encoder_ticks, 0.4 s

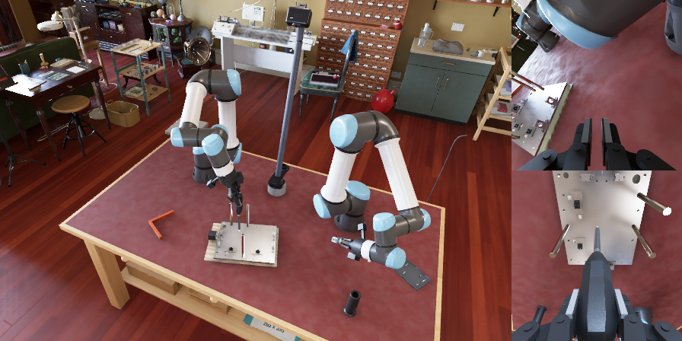R joints 25 3 97 102 70 -85, 440 -8 295, -11 32 -94, -94 -34 0, 32. L joints -45 5 126 70 75 -34, 324 411 123, -40 -78 -48, -51 62 -60, 10. Camera 1371 488 1252, -72 -33 -61, -42 91 2
2330,2086,3150,3209,2848,1085,32,1530,2109,3485,2848,2898,1658,10

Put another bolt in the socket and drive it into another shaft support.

2233,2071,3204,3213,2847,981,22,1417,2040,3520,2921,2954,1473,10
